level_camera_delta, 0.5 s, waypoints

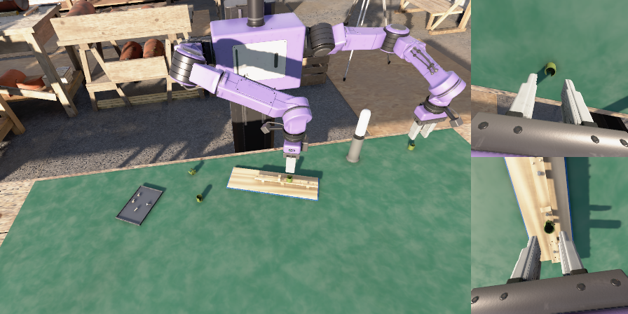R 138 681 672, 0 100 0, 23 0 97, 29. L 625 704 824, 0 99 11, -99 1 -15, 38. Base. Camera 779, -5 68 73, 100 7 0

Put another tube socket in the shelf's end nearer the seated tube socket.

L499553504488488499500 B500500500
